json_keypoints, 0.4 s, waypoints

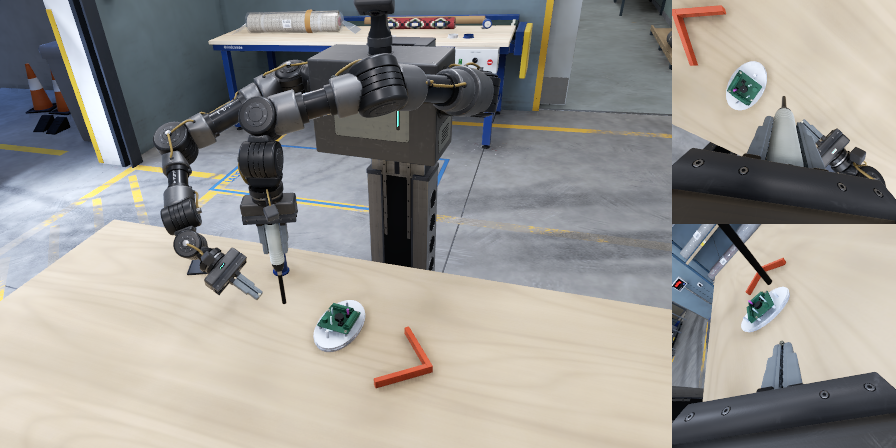R 542 -155 70, 0 86 -51, 90 -22 -37, 2. L 577 -47 259, 0 0 -100, 42 -91 1, 30. Base. Camera 1323 507 865, -75 -40 -52, -43 90 -7
{"right": {"points": [542.0, -258.6, 131.7, 532.2, -153.1, 74.4, 551.9, -157.8, 66.4]}, "left": {"points": [576.9, -46.6, 378.9, 587.8, -70.0, 259.0, 566.7, -24.3, 258.8]}, "base": [0.0, 0.0, 0.000]}

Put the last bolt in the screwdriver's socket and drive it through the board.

{"right": {"points": [573.7, -198.3, 112.0, 564.2, -82.5, 80.2, 584.2, -82.9, 79.3]}, "left": {"points": [576.7, -46.4, 379.8, 585.4, -65.2, 259.9, 568.6, -28.8, 259.7]}}
